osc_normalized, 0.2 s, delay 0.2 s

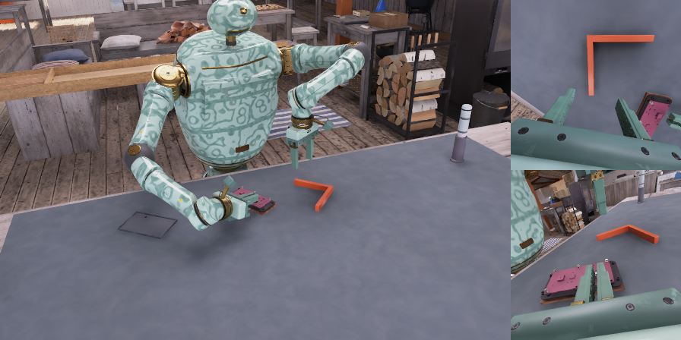R 517 -150 808, -34 91 -24, 94 35 0, 6. L 485 53 864, -1 0 -100, 34 -94 0, 68. Base. Camera 1531 -666 1503, -78 41 -47, 49 87 -5

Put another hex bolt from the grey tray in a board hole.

[0.037, 0.016, -0.024, 0.000, 0.000, 0.000, 0.95, 0.000, 0.000, 0.000, 0.000, 0.000, 0.000, -0.24, 0.000, 0.000, 0.000]
